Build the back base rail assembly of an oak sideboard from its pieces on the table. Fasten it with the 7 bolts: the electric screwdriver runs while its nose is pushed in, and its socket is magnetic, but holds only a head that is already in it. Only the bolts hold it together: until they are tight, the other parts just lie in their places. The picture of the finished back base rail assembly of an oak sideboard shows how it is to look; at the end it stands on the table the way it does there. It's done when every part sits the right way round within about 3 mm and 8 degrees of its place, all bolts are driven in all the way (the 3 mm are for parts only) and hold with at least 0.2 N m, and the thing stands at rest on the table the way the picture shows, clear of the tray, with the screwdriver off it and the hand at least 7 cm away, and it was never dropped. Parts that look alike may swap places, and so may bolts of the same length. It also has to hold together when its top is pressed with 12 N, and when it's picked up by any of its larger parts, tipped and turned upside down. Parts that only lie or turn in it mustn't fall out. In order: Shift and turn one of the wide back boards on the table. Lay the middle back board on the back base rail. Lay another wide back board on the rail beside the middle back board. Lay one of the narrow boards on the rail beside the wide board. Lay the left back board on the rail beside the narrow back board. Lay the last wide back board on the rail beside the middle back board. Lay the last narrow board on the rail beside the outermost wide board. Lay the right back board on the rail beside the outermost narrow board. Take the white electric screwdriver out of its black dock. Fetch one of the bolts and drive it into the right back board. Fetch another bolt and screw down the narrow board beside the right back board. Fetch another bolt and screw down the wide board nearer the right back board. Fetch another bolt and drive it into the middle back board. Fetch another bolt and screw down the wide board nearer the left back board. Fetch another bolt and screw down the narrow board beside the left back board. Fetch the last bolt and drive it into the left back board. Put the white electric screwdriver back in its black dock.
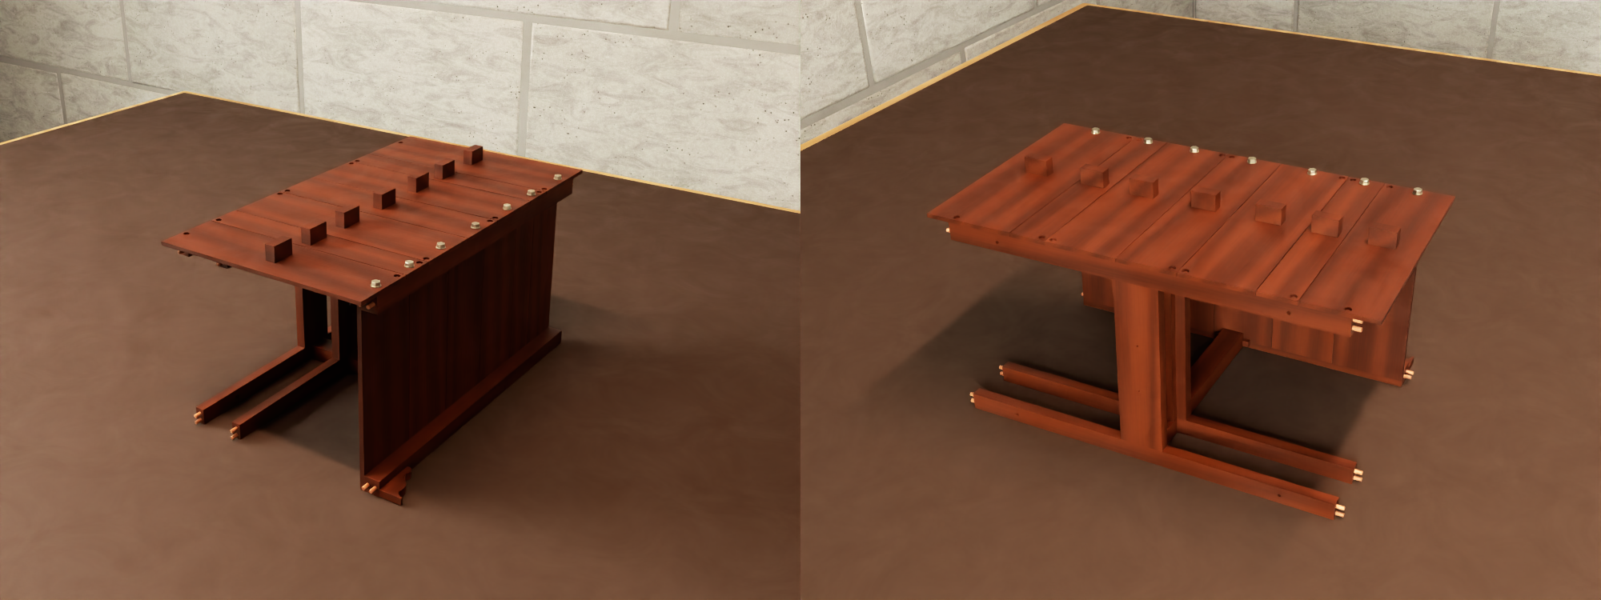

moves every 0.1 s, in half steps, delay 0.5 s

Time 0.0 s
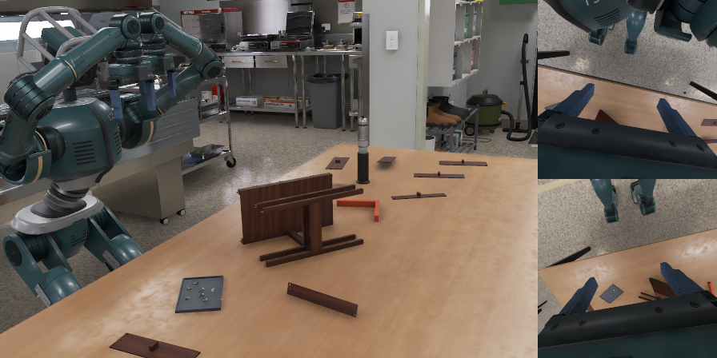C517 R413561604499600501552500586110e368540555 L418560660499600500550501586110e451540717

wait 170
B501502500
B502505500
B503507500
B503509500
B504511500
B505514500
B506516500
B507518500
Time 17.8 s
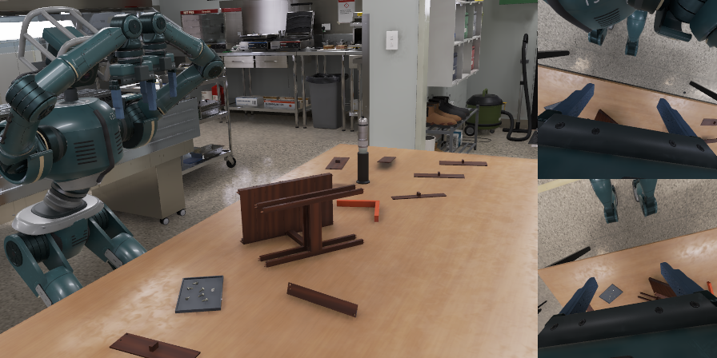C517 R415561605499600501552500586110e368540555 L419560661499600500550501586110e452540717

B508520499
B508522499
B509523500
B509525500
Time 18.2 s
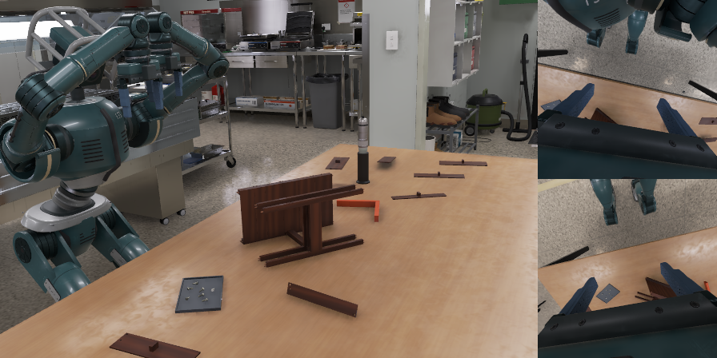C517 R419561608499600501552500586110e372540558 L424560664499600500550501586110e456540721

B510528500
B511529500
B512530500
B512532499
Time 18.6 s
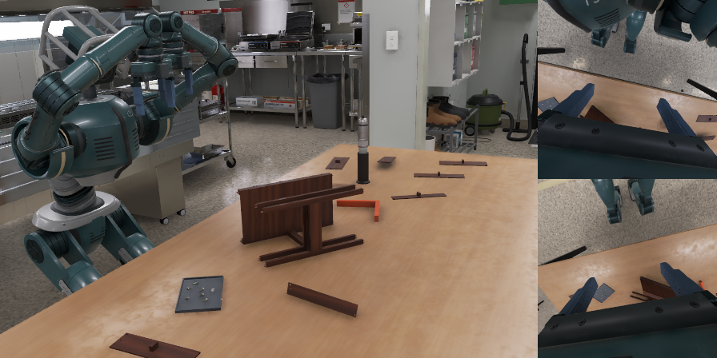C517 R426561614499600501552500586110e379540564 L431560670499600500550501586110e463540726

B513534499
B513535499
B514536500
B514537500
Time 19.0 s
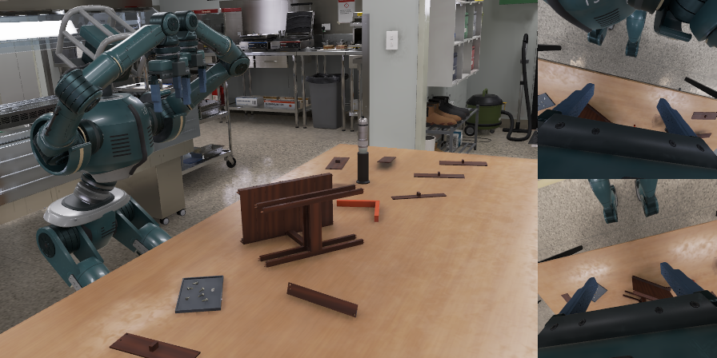C517 R437561622499600501552500586110e389540572 L441560678499600500550501586110e473540734

B514538500
B514538499
B515539499
B515540500
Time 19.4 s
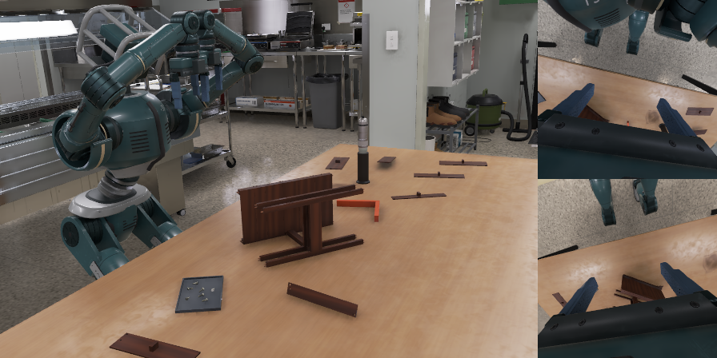C517 R449561631499600501552500585110e401540581 L454560687499600500551501586110e485540743

B515541500
B515540499
B516540499
B516541500
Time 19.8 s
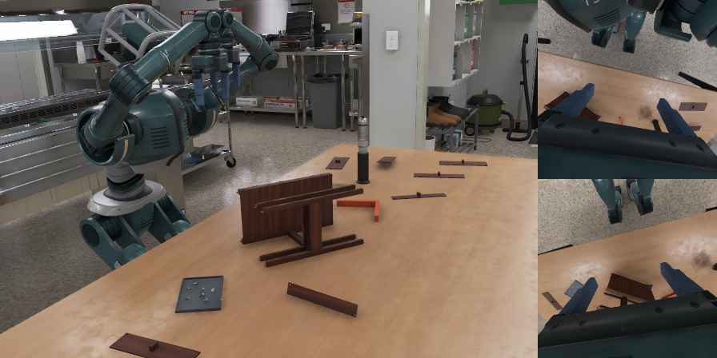C517 R461561641499600501552500585110e415540592 L466560697499600500551501586110e499540754

B515541500
B515540499
B515539499
B515539500
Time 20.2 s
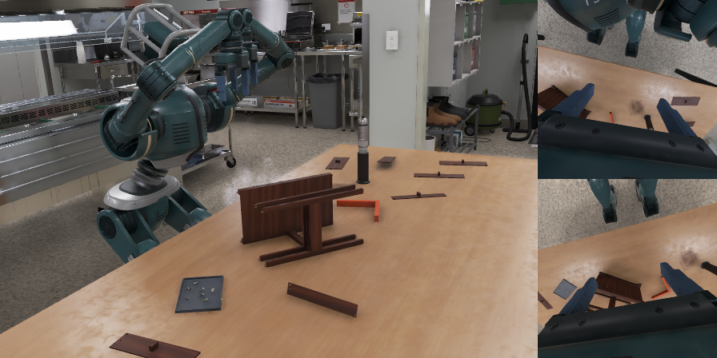C517 R477561654499600501552500585110e429540603 L482560710499600500551501586110e514540765

B514539500
B514538500
B514537499
B514535499
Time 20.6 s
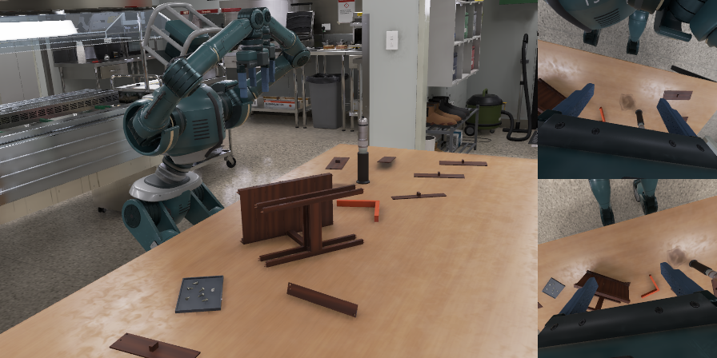C517 R492561665499600501552500585110e444540615 L497560721499600500551501586110e529540776

B513535499
B512533500
B512532500
B512530500
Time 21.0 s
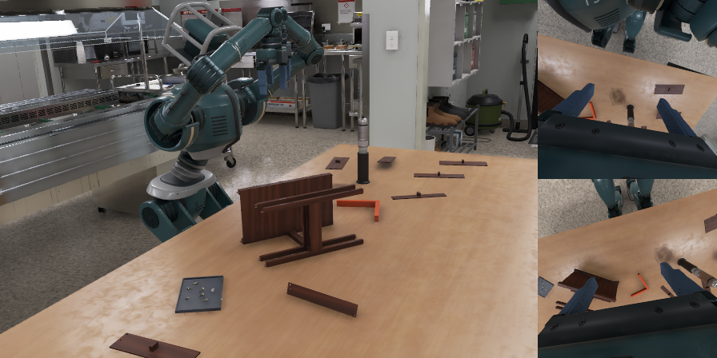C517 R506561676499600501552500585110e458540626 L511560732499600500551501586110e543540787

B511529500
B510527500
B509526499
B509524499
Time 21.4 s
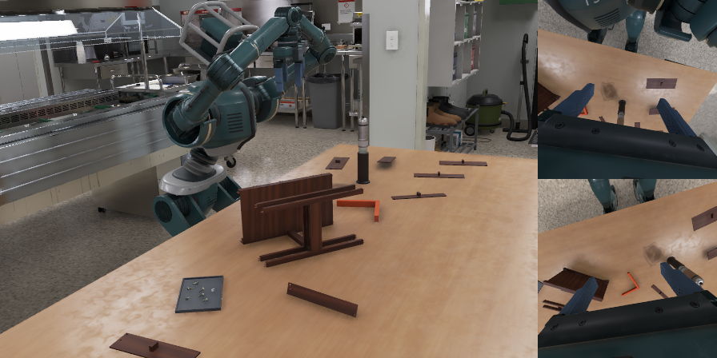C517 R519561686499600501552500585110e471540636 L524560742499600500551501586110e556540797

B508521500
B508519500
B507518500
B506516500
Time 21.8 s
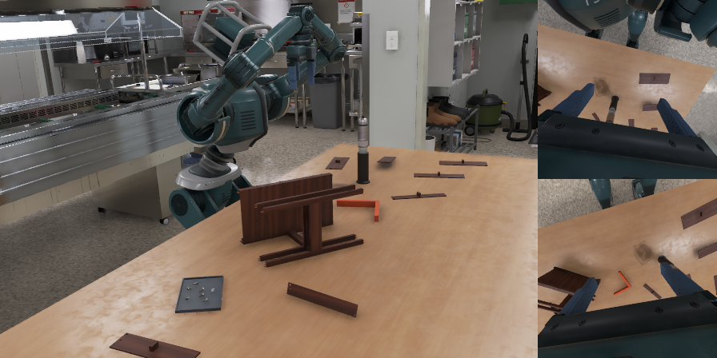C517 R529561694499600501552500585110e482540644 L534560750499600500551501586110e567540805

B505513500
B504511500
B503509500
B502507500
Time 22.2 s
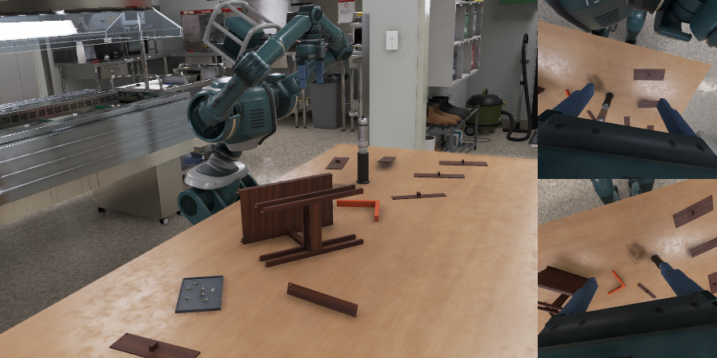C517 R537561699499600501553500585110e489540650 L542560755499600500551501586110e575540811

B502504500
hold
hold
hold
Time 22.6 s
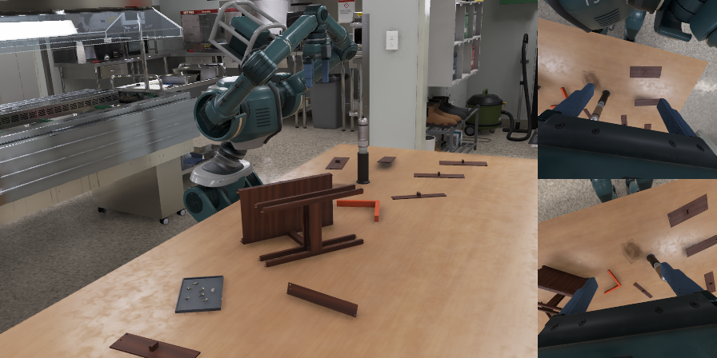C517 R542561703499600501553500585110e495540654 L547560759499600500551501586110e580540815

hold
hold
hold
hold
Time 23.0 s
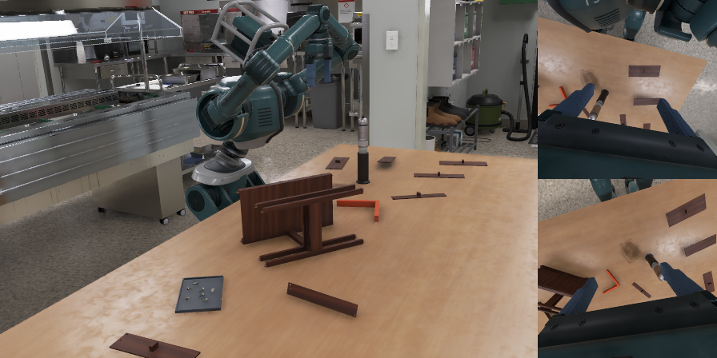C517 R543561704499600501553500585110e496540655 L548560760499600500551501586110e582540816

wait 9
L502500499500498500460
L510506501499492498460e494496513
L522512500499482496460e487490530
L539520501496462491460e477484549
L555528500492444488460e473484556
L571534499488432486460e481496551
L580538498487426484464
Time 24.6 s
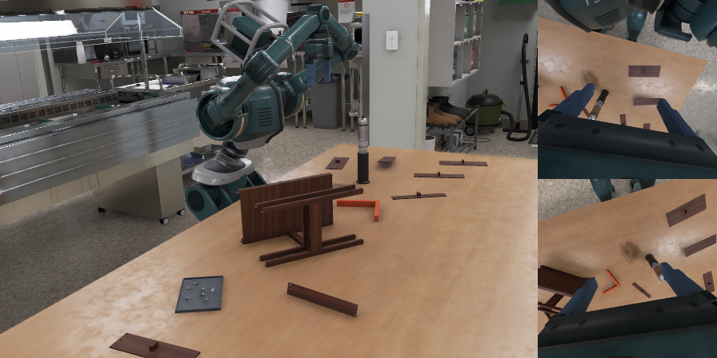C517 R543561704499600501553500585110e496540655 L548560760499600500551501586106e582540816

L583540495486428486500
L585540494482430488500
L584544497481434489500e503522527
L584550497480436487500
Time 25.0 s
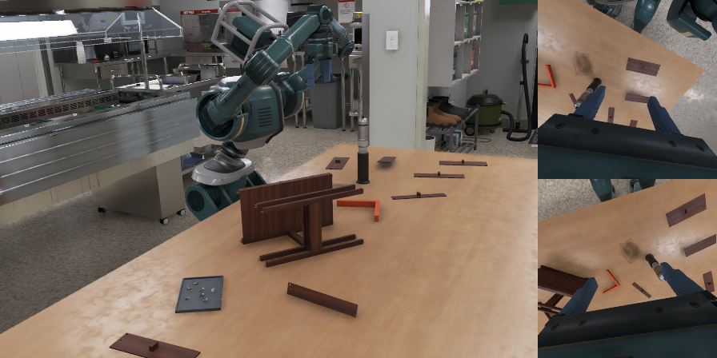C517 R543561704499600501553500585110e496540655 L556564760505600498527501596070e577538825

L585550494480438487500
L588548492479440490500
L590546495477442491500
L593544499475444490500
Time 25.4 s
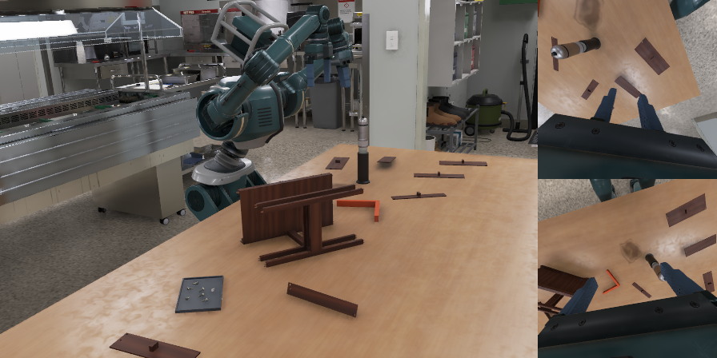C517 R543561704499600501553500585110e496540655 L573573759517598494474511596034e577541832

L591544500473446492500
L590546498471446493500
L589548497471446493500
L589550497471446493500
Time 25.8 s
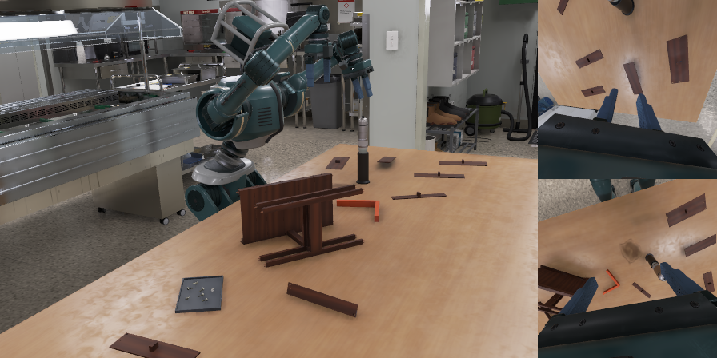C517 R543561704499600501553500585110e496540655 L592584757529595490435527571034e579547836

L588552495470446494500
L587550493465448494500
L584550493462448494500
L582548494461446495500
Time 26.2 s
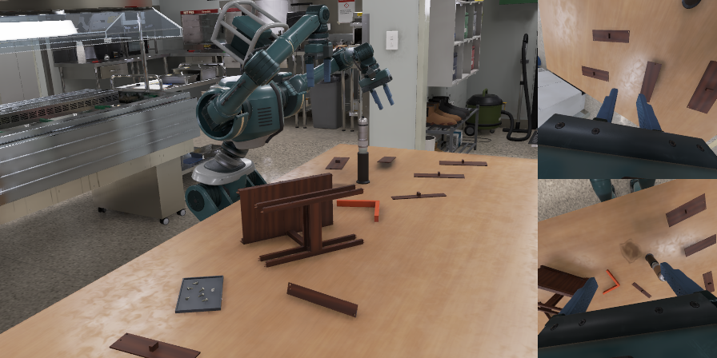C517 R543561704499600501553500585110e496540655 L612594757540591487415542532034e581554838

L581548492459446496500e512522485
L584550493456446495500
L583552495453446495500
L578550499449446495500
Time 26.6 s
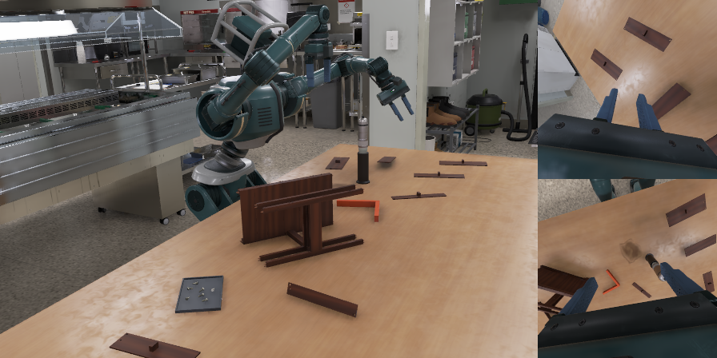C517 R543561704499600501553500585110e496540655 L629603756548586485412548492034e584560837

L572548496447448496500
L565546493450452497500
L551544493461462499500
L537540495471474500500
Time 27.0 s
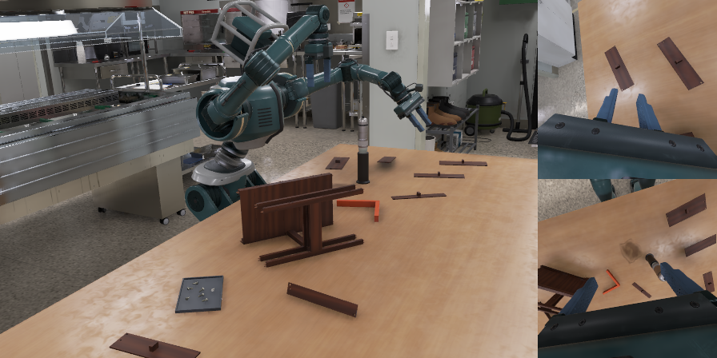C517 R543561704499600501553500585110e496540655 L647614755558580482427541446034e587566834

L522528497483486499500
L511514498
L503504498
L502502499499500498500
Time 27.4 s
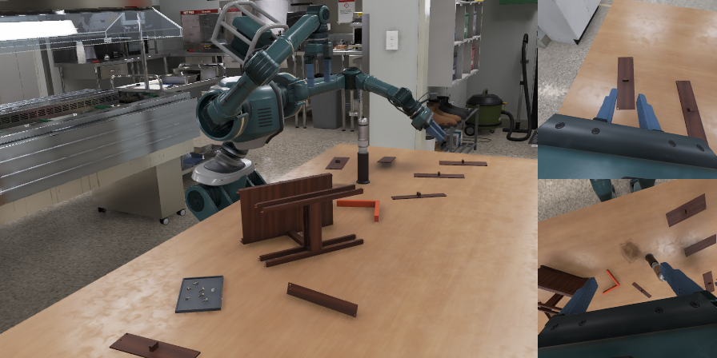C517 R543561704499600501553500585110e496540655 L666625755569570480460513409034e590574831

hold
hold
hold
hold
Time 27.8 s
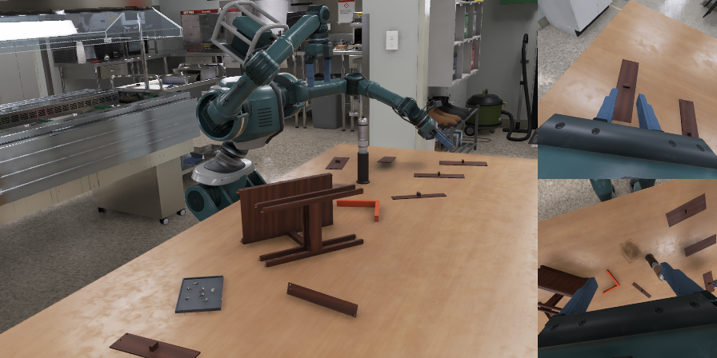C517 R543561704499600501553500585110e496540655 L671631755572567479472500404034e591579828

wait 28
L502500499501500502500
L511504495502500506500
L525512491504500509500e510494465
L542524484505500516500
L550534481505500518500
L542536484504502517500
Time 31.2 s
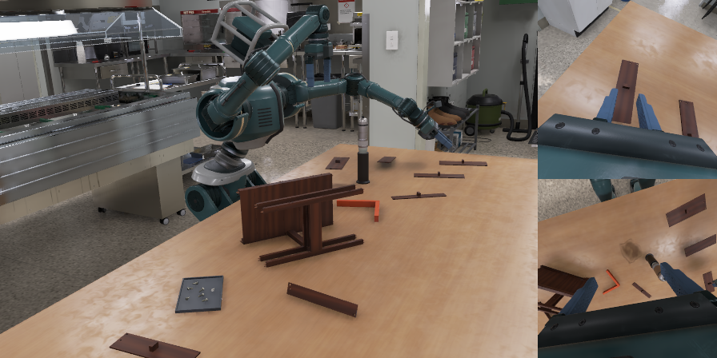C517 R543561704499600501553500585110e496540655 L672632754572566479472499404034e591579828

L529536493505500511500
L515534497503500505500
L506534498501500502500
L503526501
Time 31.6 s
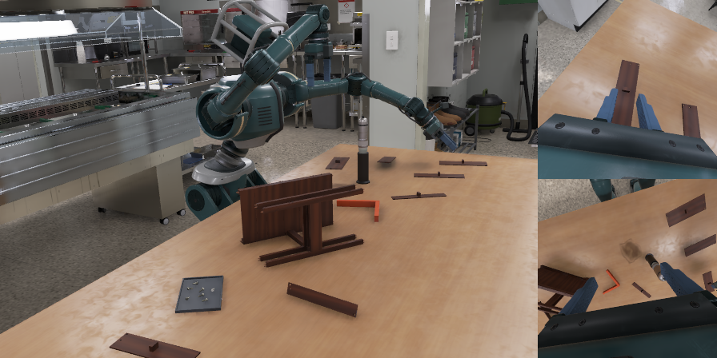C517 R543561704499600501553500585110e496539655 L677634753567572481472500404034e593578821

L503516501
L500506500
hold
L500500500
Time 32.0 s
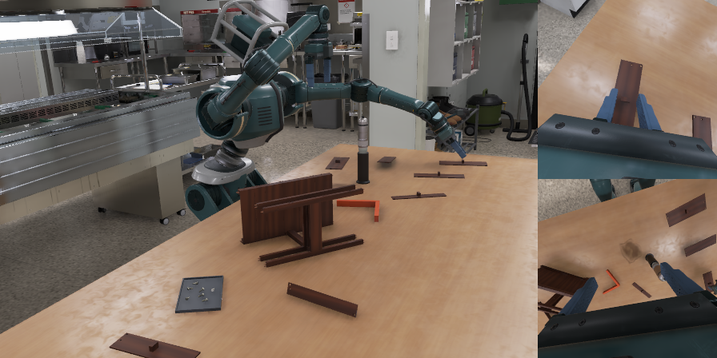C517 R543561704499600501553500585110e496539655 L684641751560578483472500404034e595583809

L500500500500500500466
hold
hold
hold
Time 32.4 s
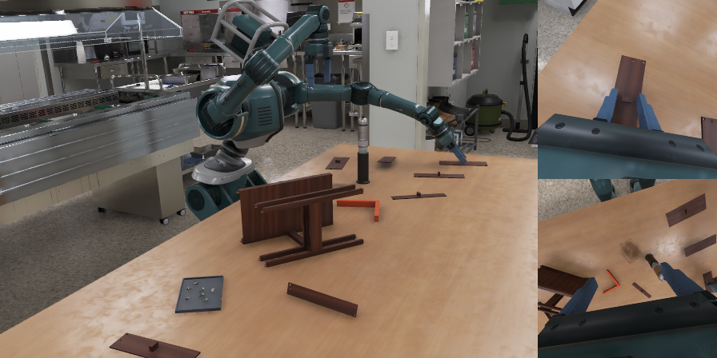C517 R543561704499600501553500585110e496539655 L684646751560578482472500404034e595585808

hold
hold
hold
hold
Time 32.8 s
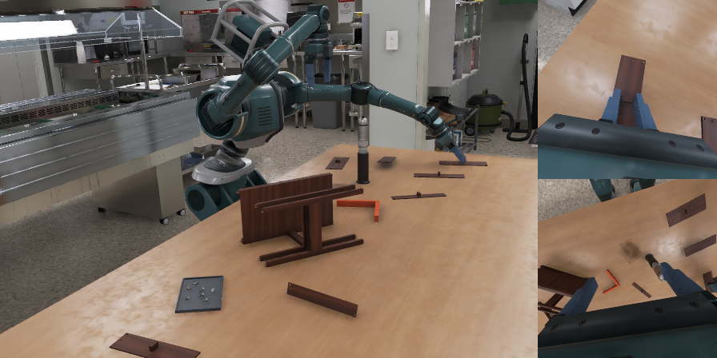C517 R543561704499600501553500585110e496539655 L684646751560578482472500404024e595585808

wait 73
L500494500
L502482499
L498460501499496503500
L492436503499492503500
L477430508500476507500
L453442519500450514500
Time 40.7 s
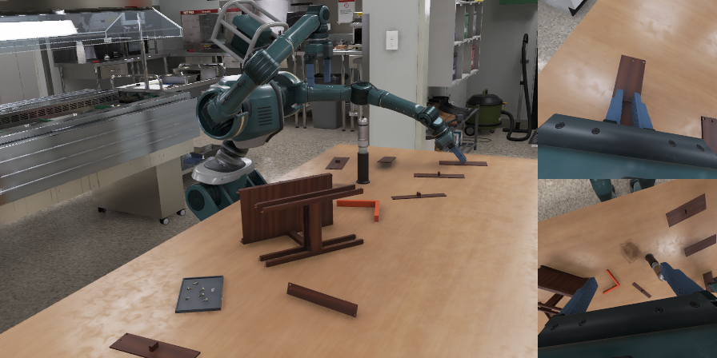C517 R543561704499600501553500585110e496539655 L684646751560578483472500404017e595585808

L432466528501430516500
L419490534503422512500e497466492
L416512536505422504500
L418524535506424498500
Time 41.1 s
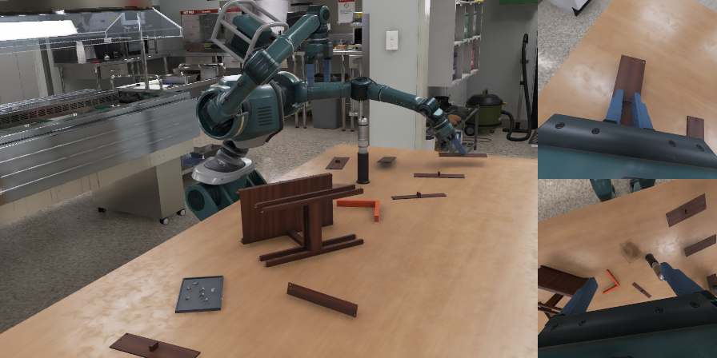C517 R543561704499600501553500585110e496539655 L683636751560579485477499403017e595581809

L426534532508428494500
L438540529508434490500
L452542522508448490500
L470540513506468494500
